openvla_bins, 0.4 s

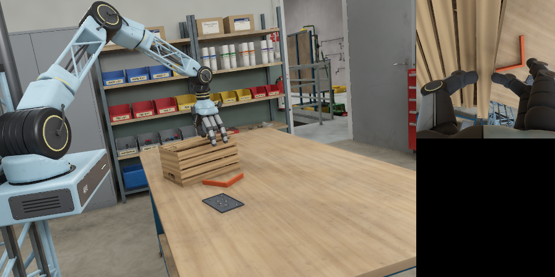R -4 -5 1511, 10 97 24, 56 14 -81, 25, tips 0 -27 159, 30 94 176, 0 21 161, -30 95 176. Base. Camera 1250, -13 -97 -20

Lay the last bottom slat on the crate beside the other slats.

129 136 131 123 138 127 17 128 128 128 128 128 128 128 129 129 128 128 128 128 128 128
